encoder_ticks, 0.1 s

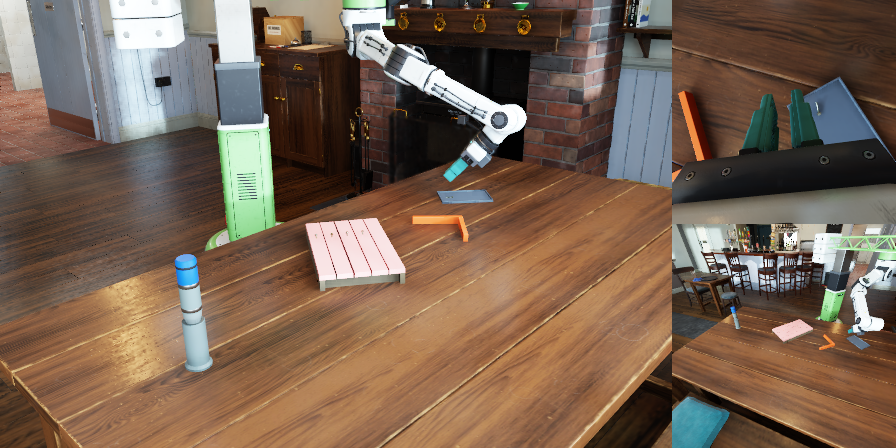R joints 85 87 -118 49 -84 108 166, 509 -471 90, -62 28 -74, 41 91 0, 18. Torso joints 385. Base. Camera 47 -2172 625, 7 93 -36, 100 -9 -3
3017,3034,702,2606,1096,3275,3936,18,385,0,0,2048

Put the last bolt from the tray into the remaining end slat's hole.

2931,2999,676,2531,1093,3325,3916,18,384,0,0,2048
